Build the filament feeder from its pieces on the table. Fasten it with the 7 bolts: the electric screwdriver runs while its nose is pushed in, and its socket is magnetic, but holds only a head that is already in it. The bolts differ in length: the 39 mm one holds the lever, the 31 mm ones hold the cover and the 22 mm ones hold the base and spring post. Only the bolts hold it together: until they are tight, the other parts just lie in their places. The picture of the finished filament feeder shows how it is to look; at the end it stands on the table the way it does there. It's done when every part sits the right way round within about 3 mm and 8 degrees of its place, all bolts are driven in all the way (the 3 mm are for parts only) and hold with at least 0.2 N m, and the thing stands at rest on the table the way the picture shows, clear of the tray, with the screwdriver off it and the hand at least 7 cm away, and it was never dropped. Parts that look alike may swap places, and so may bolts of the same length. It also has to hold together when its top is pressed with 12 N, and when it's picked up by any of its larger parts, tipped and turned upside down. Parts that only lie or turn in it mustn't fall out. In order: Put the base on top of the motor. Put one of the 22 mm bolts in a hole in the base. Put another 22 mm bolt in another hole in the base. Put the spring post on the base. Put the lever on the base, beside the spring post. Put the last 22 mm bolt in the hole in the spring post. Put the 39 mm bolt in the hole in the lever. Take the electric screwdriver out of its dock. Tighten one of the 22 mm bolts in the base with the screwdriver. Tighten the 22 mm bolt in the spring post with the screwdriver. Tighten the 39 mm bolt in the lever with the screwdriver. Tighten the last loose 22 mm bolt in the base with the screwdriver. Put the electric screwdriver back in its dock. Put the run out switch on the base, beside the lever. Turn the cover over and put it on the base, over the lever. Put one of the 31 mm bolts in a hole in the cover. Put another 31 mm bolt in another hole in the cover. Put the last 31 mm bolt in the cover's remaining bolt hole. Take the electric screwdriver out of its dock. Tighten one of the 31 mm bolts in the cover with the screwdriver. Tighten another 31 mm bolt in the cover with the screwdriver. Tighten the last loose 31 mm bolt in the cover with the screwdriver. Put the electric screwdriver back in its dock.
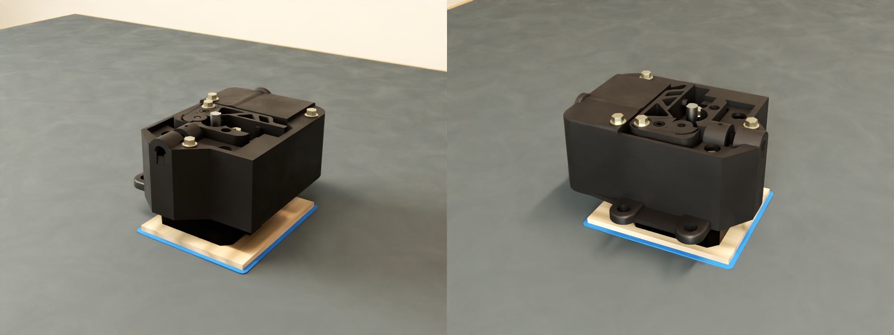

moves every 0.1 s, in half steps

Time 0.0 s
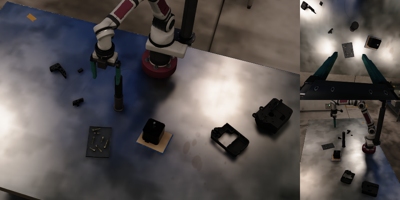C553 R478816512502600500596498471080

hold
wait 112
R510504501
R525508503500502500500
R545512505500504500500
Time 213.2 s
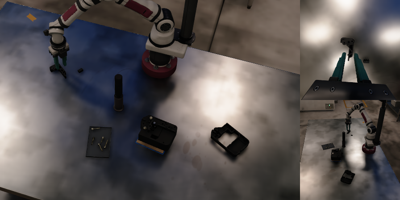C553 R421880583496600507579498561026

R493510511
hold
hold
hold
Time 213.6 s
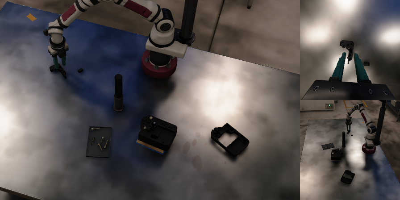C553 R420881584496600508580498560026

hold
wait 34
R502506500
R502512500
R504520500
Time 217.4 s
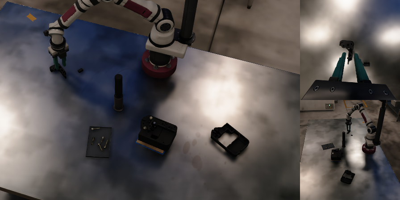C553 R420882584496600508580499560026

R504524500
R504524500
R502518502
R500512502
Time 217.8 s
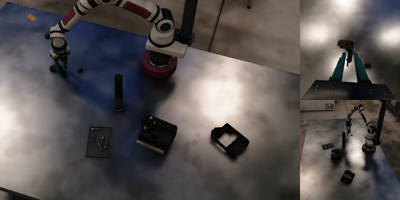C553 R421887584496600508580498560026

R500508500
hold
hold
R500500500500502500474
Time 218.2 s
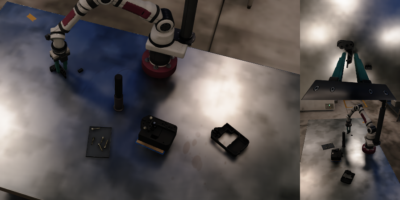C553 R421888584496600508580498560026

hold
hold
hold
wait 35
R500498500
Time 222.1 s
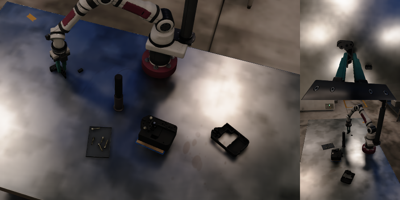C553 R421888584496600508581498559016

R500494500
R502486500
R503468496
R507452489500502500500
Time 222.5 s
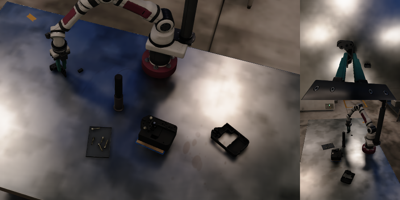C553 R421884584496600508581499559016

R513436476498506500500
R520428463498510500500
R530428450498512498500
R539434439498516498500
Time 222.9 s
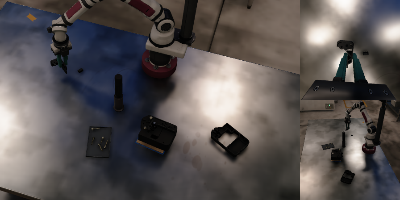C553 R425870576495600507584500554016

R548444428496518499500
R557456421496520497500
R562464416496520497500
R564470416496522497500
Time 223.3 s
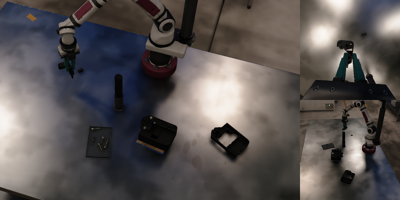C553 R437859560496600506591501541016

R567474419496522497500
R569474421498522496500
R573476421498522496500
R577478422496522497500
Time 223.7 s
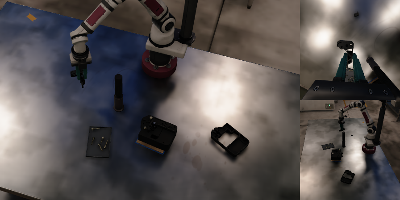C553 R452853543498600505597500526016

R578480426498522496500
R580480428498522496500
R582482429498522496500
R584484433500522496500
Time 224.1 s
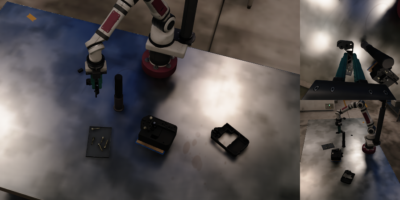C553 R469849528500600504600500510016

R587486435499522494500
R589488435500522496500
R591490436500522496500
R593492438500522496500
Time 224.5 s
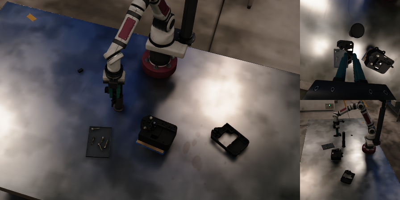C553 R488846515502600505600498494016

R593494440501522496500
R596496444502524498500
R596500448502524498500
R597506452502524498500
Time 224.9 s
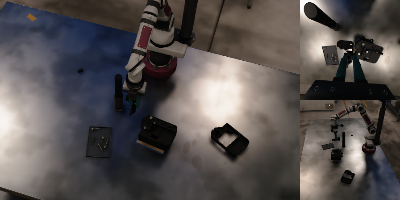C553 R508845504503600506597498477016

R591520457502522498500
R586534461502520498500
R573550469500516498500
R558558477500512498500
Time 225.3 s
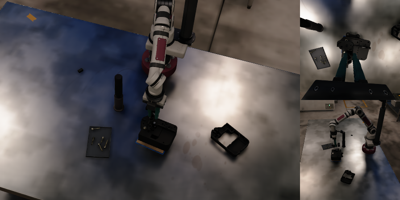C553 R526852496504600508593499463016

R538558485500510498500
R523550491
R512534497
R504518500
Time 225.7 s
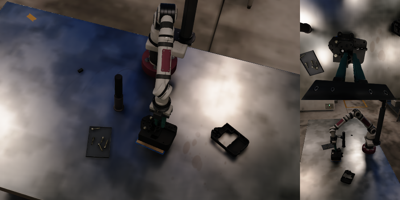C553 R532862494505600508591498459016

R500508500
hold
hold
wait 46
R500504500500502502500
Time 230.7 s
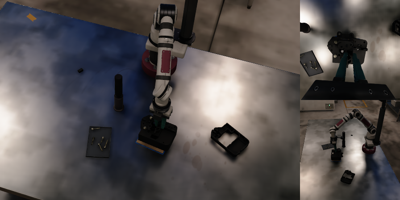C553 R532863494505600508591498459016

R500508500
R500508500500500500500
R500508500
R500510500
